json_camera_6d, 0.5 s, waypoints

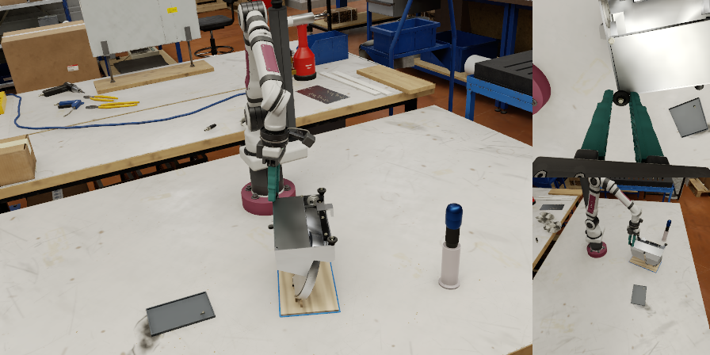R 18 39 1312, -1 88 48, -25 46 -85, 21. Camera 818, -10 -89 -45
{"arm": {"position": [0.018, 0.039, 1.312], "rotation": [0.967, 0.132, -0.216, -0.253, 0.457, -0.853], "gripper": 0.021}}

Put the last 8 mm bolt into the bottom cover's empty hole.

{"arm": {"position": [0.018, 0.041, 1.313], "rotation": [0.968, 0.131, -0.216, -0.252, 0.458, -0.853], "gripper": 0.036}}
